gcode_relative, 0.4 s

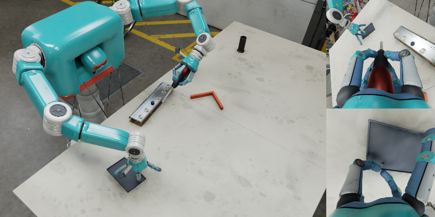R 575 -222 19, -6 5 -100, -74 67 7, 4, tips 0 -9 111, 96 0 108, 0 9 111, -90 0 114. L 488 157 225, -12 -78 -61, -99 6 13, 22, tips 0 19 121, 18 0 122, 0 -17 121, -18 0 121. Base. Camera 1098 -713 1091, -45 56 -70, 78 63 0

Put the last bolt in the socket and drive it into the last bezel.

T1 G91 G1 X-0.3 Y2.3 Z-16.3 A0.0 B0.1 C0.7 S4.2
T2 G91 G1 X0.0 Y0.0 Z0.0 A0.0 B0.0 C0.0 S7.7
T2 M100 (middle) 0.0 0.0 -1.0
